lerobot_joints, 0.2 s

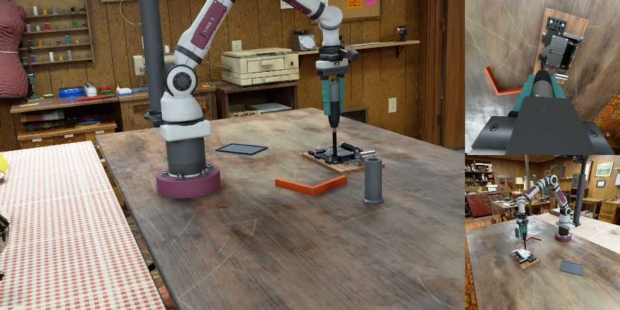R joints 3 29 95 -19 66 -119, 421 -28 166, 1 -1 -100, 99 14 1, 32. Camera -315 -1402 450, 29 92 -25, 95 -32 -7
{"j1.pos": 3.4, "j2.pos": 28.7, "j3.pos": 94.8, "j4.pos": -18.6, "j5.pos": 65.7, "j6.pos": -118.9, "grip.pos": 40}

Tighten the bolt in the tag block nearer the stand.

{"j1.pos": 2.3, "j2.pos": 28.0, "j3.pos": 94.2, "j4.pos": -19.7, "j5.pos": 67.8, "j6.pos": -117.1, "grip.pos": 0}
